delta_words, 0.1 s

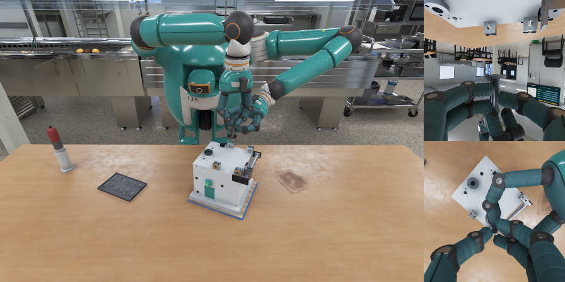R 64 304 589, 2 100 3, 92 -3 39, 1, tips 0 -11 145, 12 10 147, -12 5 146. L 61 337 594, -64 24 -73, 76 -1 -66, 4, tips 0 13 130, 12 -8 131, -12 -10 131. Base. Camera 607, 0 54 84, 100 0 0

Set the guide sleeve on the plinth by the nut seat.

R close 1t500504499i500494498m500500500 L right 0 close 2t500500499i500500500m500500500
